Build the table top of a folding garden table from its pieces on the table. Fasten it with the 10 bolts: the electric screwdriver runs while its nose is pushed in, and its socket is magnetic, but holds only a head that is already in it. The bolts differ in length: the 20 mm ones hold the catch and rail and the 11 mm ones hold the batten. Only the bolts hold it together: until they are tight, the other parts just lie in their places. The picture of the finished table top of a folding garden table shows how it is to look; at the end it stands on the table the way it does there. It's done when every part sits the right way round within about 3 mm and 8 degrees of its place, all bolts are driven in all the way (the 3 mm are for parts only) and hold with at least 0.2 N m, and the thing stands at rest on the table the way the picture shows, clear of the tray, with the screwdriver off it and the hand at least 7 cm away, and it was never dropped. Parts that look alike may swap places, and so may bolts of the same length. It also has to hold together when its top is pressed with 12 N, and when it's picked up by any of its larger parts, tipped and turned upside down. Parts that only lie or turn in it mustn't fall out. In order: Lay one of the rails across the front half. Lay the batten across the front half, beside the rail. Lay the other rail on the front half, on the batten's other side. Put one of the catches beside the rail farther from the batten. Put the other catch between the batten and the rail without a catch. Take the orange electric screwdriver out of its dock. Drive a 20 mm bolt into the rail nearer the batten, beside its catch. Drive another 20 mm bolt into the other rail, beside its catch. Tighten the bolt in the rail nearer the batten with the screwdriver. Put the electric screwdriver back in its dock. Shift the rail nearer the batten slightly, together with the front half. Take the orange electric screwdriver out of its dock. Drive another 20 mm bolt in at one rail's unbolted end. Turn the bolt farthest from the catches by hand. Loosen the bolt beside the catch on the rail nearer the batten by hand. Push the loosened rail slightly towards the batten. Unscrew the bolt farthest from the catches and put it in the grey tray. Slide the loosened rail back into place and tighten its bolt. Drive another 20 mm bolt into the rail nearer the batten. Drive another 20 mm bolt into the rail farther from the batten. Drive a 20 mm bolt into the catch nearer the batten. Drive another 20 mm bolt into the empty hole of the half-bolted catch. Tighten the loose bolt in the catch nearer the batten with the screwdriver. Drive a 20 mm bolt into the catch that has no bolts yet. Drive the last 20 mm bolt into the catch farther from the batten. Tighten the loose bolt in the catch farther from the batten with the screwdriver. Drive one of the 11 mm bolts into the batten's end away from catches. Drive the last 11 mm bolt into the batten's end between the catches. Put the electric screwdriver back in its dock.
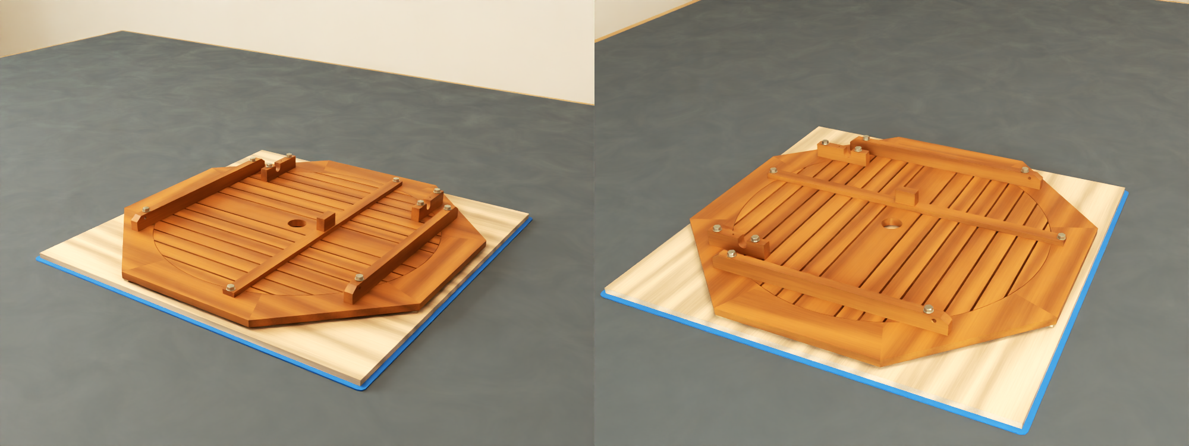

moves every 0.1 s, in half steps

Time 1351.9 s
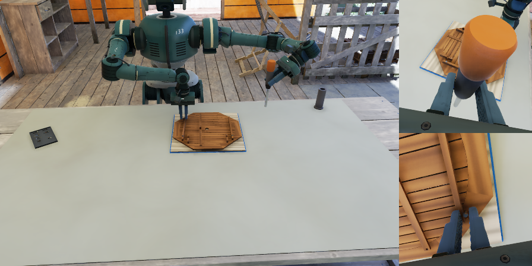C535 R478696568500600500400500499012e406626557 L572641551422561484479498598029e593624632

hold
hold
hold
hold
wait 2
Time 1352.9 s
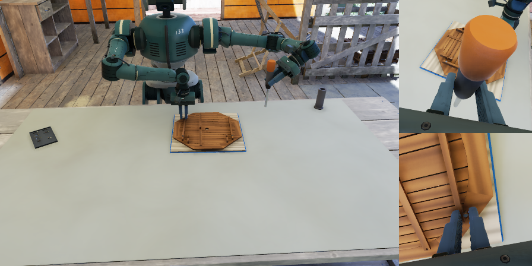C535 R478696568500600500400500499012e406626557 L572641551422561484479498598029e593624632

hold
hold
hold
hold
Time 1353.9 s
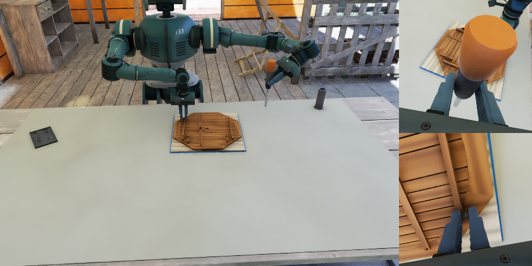C535 R478696568500600500400500499008e406626557 L572641551422561484479498598029e593624632

R500500500500500500497
hold
hold
hold
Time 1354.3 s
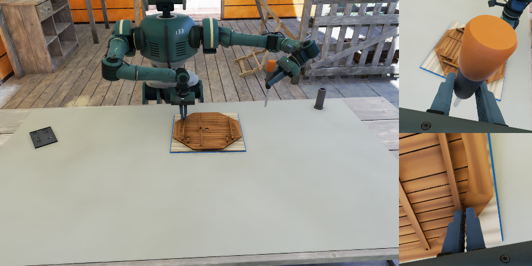C535 R478696568500600500400500499005e406626557 L572641551422561484479498598029e593624632

hold
R500500500500500500506
hold
hold
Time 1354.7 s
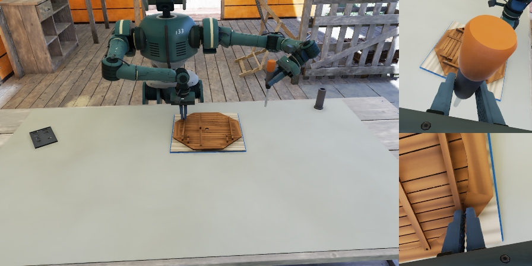C535 R478696568500600500400500499005e406626557 L572641551422561484479498598029e593624632

hold
hold
hold
hold
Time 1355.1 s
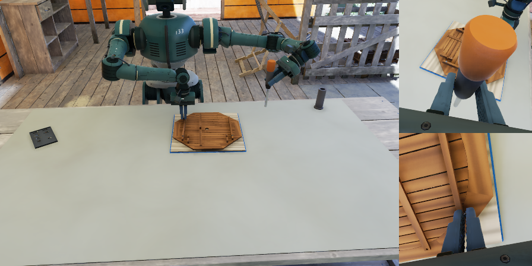C535 R478696568500600500400500499005e406626557 L572641551422561484479498598029e593624632

hold
hold
hold
hold
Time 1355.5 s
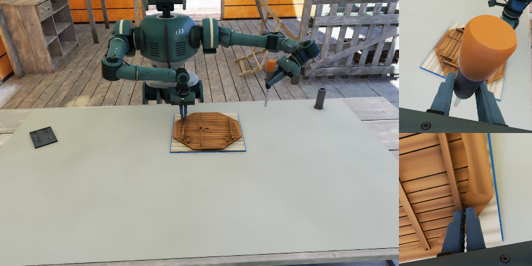C535 R478696568500600500400500499005e406626557 L572641551422561484479498598029e593624632

hold
hold
hold
hold
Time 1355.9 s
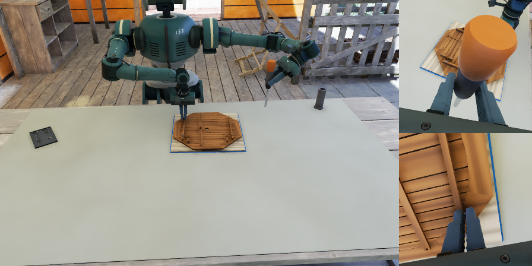C535 R478696568500600500400500499005e406626557 L572641551422561484479498598029e593624632

hold
hold
hold
hold
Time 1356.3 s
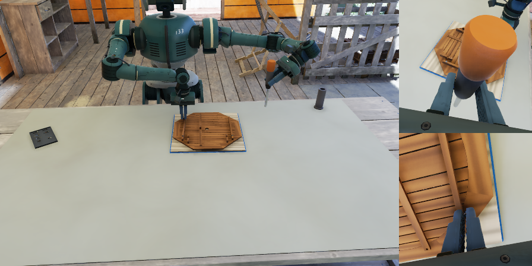C535 R478696568500600500400500499005e406626557 L572641551422561484479498598029e593624632

hold
hold
hold
hold
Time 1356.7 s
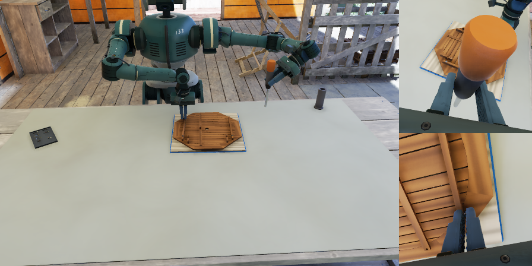C535 R478696568500600500400500499005e406626557 L572641551422561484479498598029e593624632

hold
hold
hold
hold
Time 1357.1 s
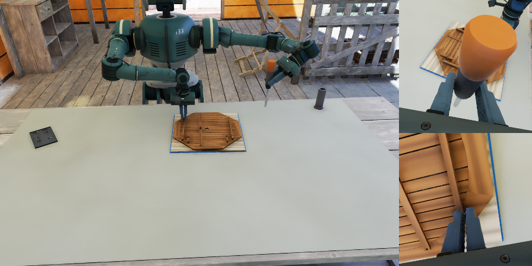C535 R478696568500600500400500499005e406626557 L572641551422561484479498598029e593624632

hold
hold
hold
hold
hold
